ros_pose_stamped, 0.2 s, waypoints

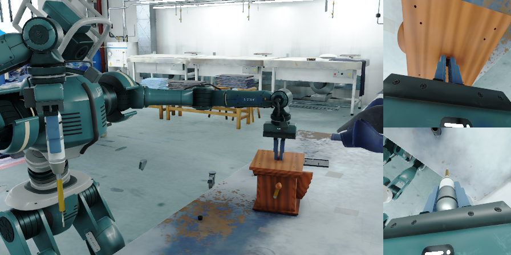R 401 -340 411, 0 0 -100, 77 -64 0, 32. L 563 475 181, -2 1 -100, -97 -25 2, 7. Base. Camera 1029 -832 623, -52 82 -24, 85 53 -2
right_pose: {position: {x: 0.4014, y: -0.3397, z: 0.4112}, orientation: {x: -0.905, y: -0.425, z: -0.003, w: 0.000}}
right_gripper: {position: 0.0316}
left_pose: {position: {x: 0.5632, y: 0.4752, z: 0.1807}, orientation: {x: 0.789, y: -0.614, z: -0.010, w: 0.004}}
left_gripper: {position: 0.0075}
base: {forward: 0.0000, left: 0.0000, turn_left: 0.000}

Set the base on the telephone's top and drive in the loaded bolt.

right_pose: {position: {x: 0.4011, y: -0.3398, z: 0.4120}, orientation: {x: -0.905, y: -0.425, z: -0.003, w: 0.000}}
right_gripper: {position: 0.0002}
left_pose: {position: {x: 0.5634, y: 0.4742, z: 0.1807}, orientation: {x: 0.789, y: -0.615, z: -0.010, w: 0.005}}
left_gripper: {position: 0.0002}
base: {forward: 0.0000, left: 0.0001, turn_left: 0.000}
